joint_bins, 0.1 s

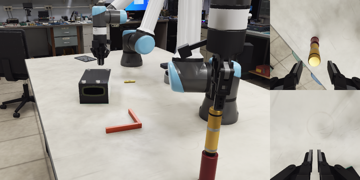R joints 2 -21 147 129 86 -34, 326 -260 92, 3 6 -100, -58 81 3, 10. L joints -63 -12 115 103 90 -97, 360 710 250, 0 0 -100, -57 -82 0, 53. Camera 755 1112 471, -40 -84 -36, -91 42 1

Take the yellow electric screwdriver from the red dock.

112 125 128 124 128 127 30 128 128 128 128 128 128 159
